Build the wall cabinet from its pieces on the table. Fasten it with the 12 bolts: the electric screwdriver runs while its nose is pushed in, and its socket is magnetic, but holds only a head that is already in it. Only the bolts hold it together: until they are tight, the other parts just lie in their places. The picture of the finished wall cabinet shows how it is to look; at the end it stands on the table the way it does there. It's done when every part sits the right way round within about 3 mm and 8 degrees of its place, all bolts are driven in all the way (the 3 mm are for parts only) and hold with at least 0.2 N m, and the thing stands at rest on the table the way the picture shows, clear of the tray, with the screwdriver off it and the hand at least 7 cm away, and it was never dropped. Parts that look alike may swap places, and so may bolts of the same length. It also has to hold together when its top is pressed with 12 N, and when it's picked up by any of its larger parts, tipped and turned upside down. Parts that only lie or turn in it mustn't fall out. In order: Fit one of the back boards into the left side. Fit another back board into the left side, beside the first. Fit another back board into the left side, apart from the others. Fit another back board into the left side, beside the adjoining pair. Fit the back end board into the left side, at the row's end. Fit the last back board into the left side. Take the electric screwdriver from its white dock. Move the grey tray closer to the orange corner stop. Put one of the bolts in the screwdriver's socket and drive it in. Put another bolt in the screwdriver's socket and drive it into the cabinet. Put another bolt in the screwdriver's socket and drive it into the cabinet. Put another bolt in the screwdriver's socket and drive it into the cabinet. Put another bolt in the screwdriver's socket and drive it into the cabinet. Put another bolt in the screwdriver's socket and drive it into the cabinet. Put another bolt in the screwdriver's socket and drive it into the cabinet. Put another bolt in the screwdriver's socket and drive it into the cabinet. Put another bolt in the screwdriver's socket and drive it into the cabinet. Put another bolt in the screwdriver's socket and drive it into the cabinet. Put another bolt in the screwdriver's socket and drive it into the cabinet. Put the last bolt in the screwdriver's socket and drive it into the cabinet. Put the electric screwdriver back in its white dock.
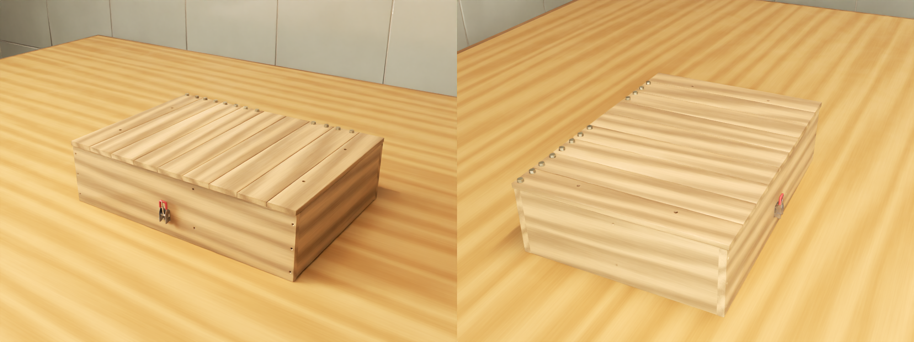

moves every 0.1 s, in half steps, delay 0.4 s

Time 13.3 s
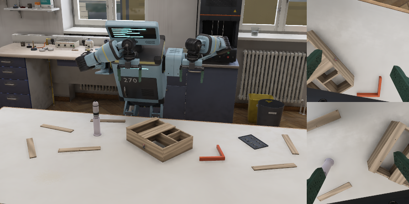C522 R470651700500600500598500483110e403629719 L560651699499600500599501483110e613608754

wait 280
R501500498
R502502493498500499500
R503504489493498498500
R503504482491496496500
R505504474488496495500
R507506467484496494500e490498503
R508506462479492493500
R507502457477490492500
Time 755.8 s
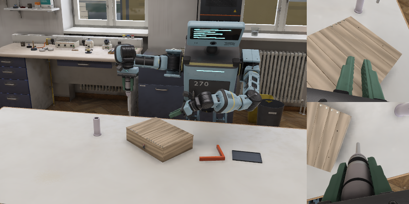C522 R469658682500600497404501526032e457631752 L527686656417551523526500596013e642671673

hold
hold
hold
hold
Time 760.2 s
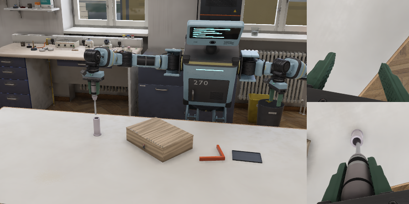C522 R421664680500600497404501526032e460630744 L675672667499600500483500599070e733640711

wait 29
R502500499
R506504498
R507510496
R505516496
R501522498
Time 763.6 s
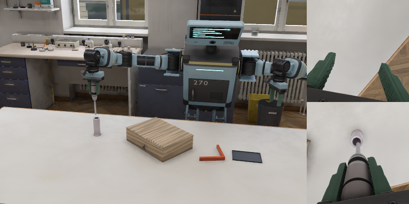C522 R421664680500600497404501526032e460630744 L675672667499600500483500599070e733640712

R500534500
R500544500
R500552500
R500554500
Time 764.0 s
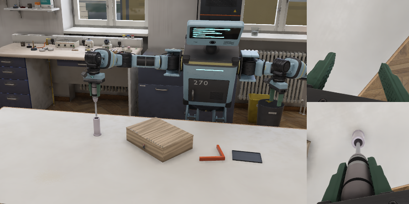C522 R422667679500600497404501526032e459631745 L675672667499600500483500599070e733640712

R500554500
R498550501
R499550502
R501546502
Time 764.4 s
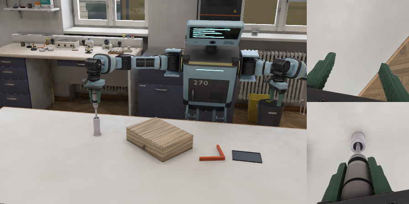C522 R422677679500600497404501526032e458635747 L675672667499600500483500599070e733640712

R502532501
R502516499
R500506500
hold
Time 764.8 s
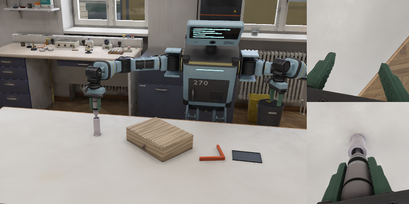C522 R421689679500600497404501526032e457640748 L675672667499600500483500599070e733640712

hold
hold
hold
R500500500
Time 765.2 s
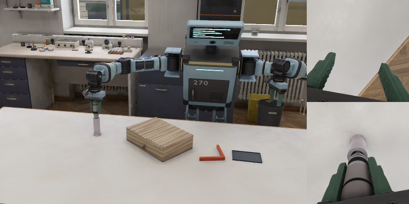C522 R422693679500600497404501526032e457641749 L675672667499600500483500599070e733640712

R500502500
R501504502
R501506502
R500498500
R501496502
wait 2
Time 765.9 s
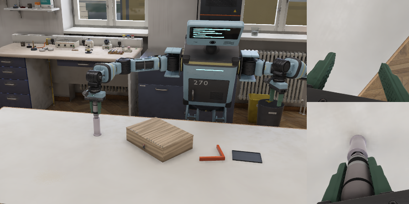C522 R422693679500600497404501526032e457642749 L675672667499600500483500599070e733640712

hold
hold
R501500502500500500538
hold
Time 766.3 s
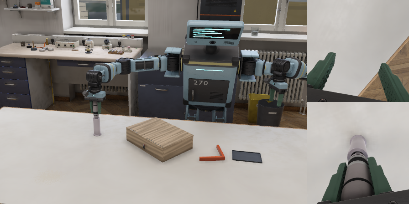C522 R422693679500600497404501526032e457642749 L675672667499600500483500599070e733640711

hold
hold
hold
hold
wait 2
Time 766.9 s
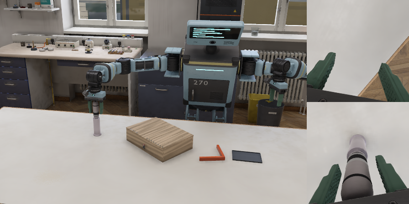C522 R422693680500600497404501526063e457642750 L675672667499600500483500599070e733640711

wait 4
R500494500
R500480500
R500458500
R498430499
R498412499
R499406498
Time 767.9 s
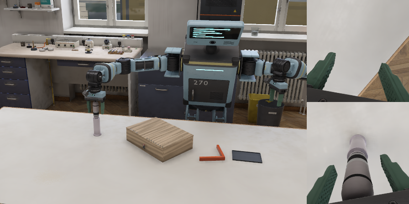C522 R422693679500600497404501526070e457642749 L675672667499600500483500599070e733640712

R502414499
R502436499
R500464500
R500486500
